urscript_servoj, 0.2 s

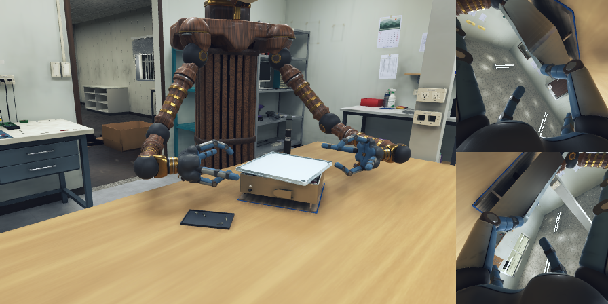R joints 62 34 -55 71 117 -96 -87, 667 -278 888, 9 100 -1, 3 1 100, 56, tips 0 -37 178, 146 0 157, 0 38 179, -146 0 158. L joints 40 39 -47 57 118 -99 -91, 714 174 890, -11 -99 2, -4 -2 -100, 56, tips 0 37 179, 146 0 158, 0 -38 179, -146 0 158. Torso joints 299. Base. Camera 1654 -655 1198, -91 34 -25, 35 94 1
servoj([1.0793, 0.5872, -0.9568, 1.2417, 2.0354, -1.6772, -1.5110]) # right
rq_move(182) # right
set_thumb([0.000, -0.037, 0.178]) # right
set_index([0.146, 0.000, 0.157]) # right
set_middle([0.000, 0.038, 0.179]) # right
set_ring([-0.146, 0.000, 0.158]) # right
servoj([0.7050, 0.6839, -0.8121, 0.9940, 2.0603, -1.7277, -1.5917]) # left
rq_move(182) # left
set_thumb([0.000, 0.037, 0.179]) # left
set_index([0.146, 0.000, 0.158]) # left
set_middle([0.000, -0.038, 0.179]) # left
set_ring([-0.146, 0.000, 0.158]) # left
set_torso([0.299])
set_base([0.000, 0.000, 0.0000])

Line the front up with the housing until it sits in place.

servoj([1.0781, 0.5886, -0.9532, 1.2460, 2.0382, -1.6783, -1.5045]) # right
servoj([0.7052, 0.6827, -0.8082, 1.0055, 2.0628, -1.7269, -1.5808]) # left
set_base([0.000, 0.000, 0.0001])
